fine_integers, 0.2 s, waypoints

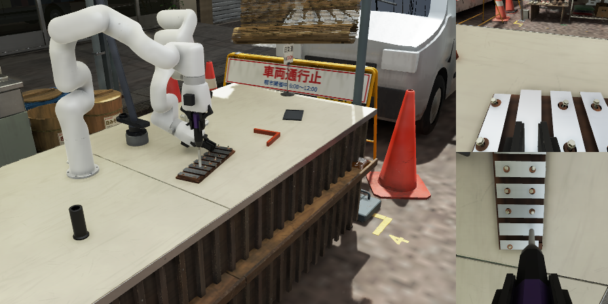R 467 -83 217, 0 0 -100, 97 23 0, 28. L 359 92 41, 90 24 -37, 26 -97 0, 13. Camera 1492 -1143 757, -58 70 -41, 78 63 -3
46664,-8256,21746,19541,24578,5,2827,35880,9157,4134,-24674,-3312,-16658,1313

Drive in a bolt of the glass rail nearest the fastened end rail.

46005,-5260,21370,19638,24506,12,0,35834,9253,3359,-24857,-3220,-16451,1326
